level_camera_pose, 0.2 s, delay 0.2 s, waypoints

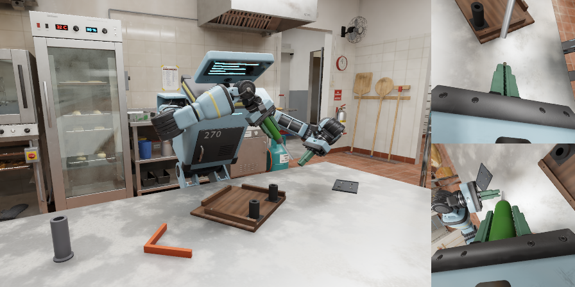R 227 157 1060, 59 79 17, -73 61 -31, 34. L 361 300 1114, -70 69 -21, -30 -1 95, 2. Base. Camera 421, 0 19 98, 100 1 0
R557539515559579517427561469034 L590575529430569479470499595002 B500500500

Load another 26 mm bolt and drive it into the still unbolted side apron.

R560542519561577518429563469024 L590575528430569479470499596004
